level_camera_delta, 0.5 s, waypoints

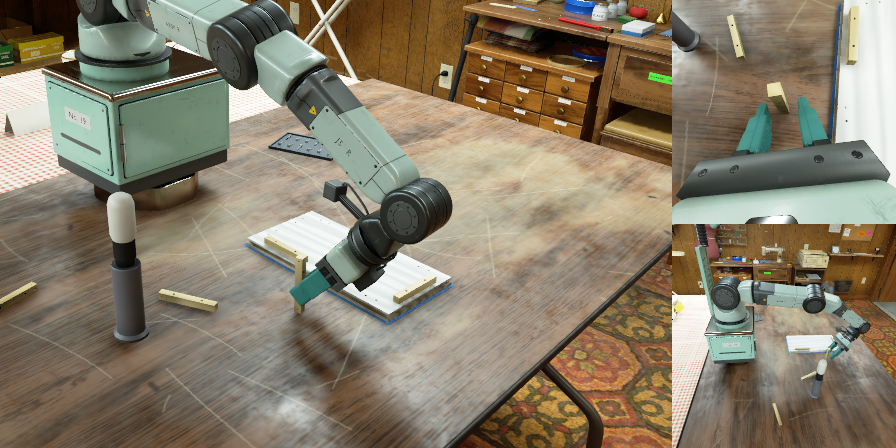R -10 609 978, -60 74 32, 46 -1 89, 36. Camera 655, 2 46 89, 100 -5 0

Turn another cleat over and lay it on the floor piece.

R500501500501500504500
